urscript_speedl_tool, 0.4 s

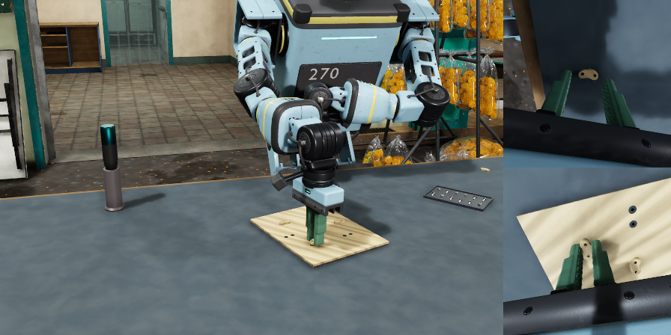R 133 488 980, 0 100 1, -50 0 86, 13. L 178 480 1381, 0 100 1, 5 1 -100, 40. Base. Camera 513, 0 32 95, 100 0 0

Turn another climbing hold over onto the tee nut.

speedl(in_tool([0.001, 0.000, 0.009, -0.01, -0.03, 0.00]), a=5) # right
rq_move(233) # right
speedl(in_tool([0.000, 0.000, 0.000, 0.00, 0.00, 0.00]), a=5) # left
rq_move(163) # left
set_base([0.000, 0.000, 0.000])
